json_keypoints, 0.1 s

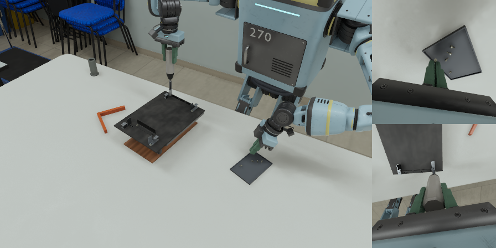R 357 -310 276, 0 0 -100, 18 -98 0, 33. L 361 133 38, 20 -29 -94, 83 56 0, 2. Base. Camera 1107 371 826, -59 -46 -67, -63 77 3
{"right": {"points": [356.7, -310.5, 395.6, 351.7, -284.1, 275.6, 361.5, -336.5, 275.5]}, "left": {"points": [337.8, 167.2, 150.2, 370.3, 138.7, 37.8, 352.5, 126.6, 37.7]}, "base": [0.0, 0.0, 0.000]}

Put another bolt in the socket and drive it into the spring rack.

{"right": {"points": [356.6, -310.2, 396.5, 354.6, -299.7, 276.6, 358.4, -320.3, 276.5]}, "left": {"points": [337.4, 167.6, 168.2, 369.0, 138.9, 55.6, 352.4, 127.6, 55.6]}, "base": [0.0, -0.1, 0.000]}
